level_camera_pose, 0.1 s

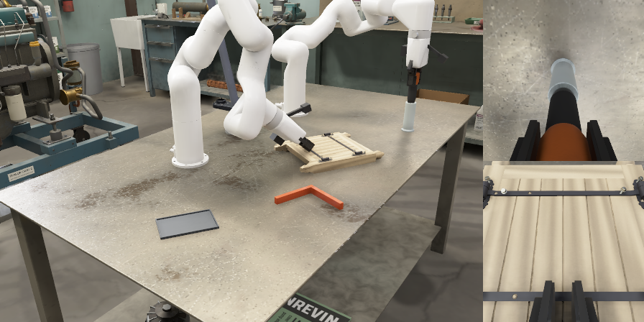R 196 538 1388, 71 66 27, 35 0 -94, 14. L 632 392 1646, 0 100 0, -64 0 -77, 37. Camera 596, -1 39 92, 100 3 0
R549634597571566527535500406014 L658598661500600500436500423037

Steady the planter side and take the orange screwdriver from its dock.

R549636597570567526535500406014 L658598661500600500436500423000
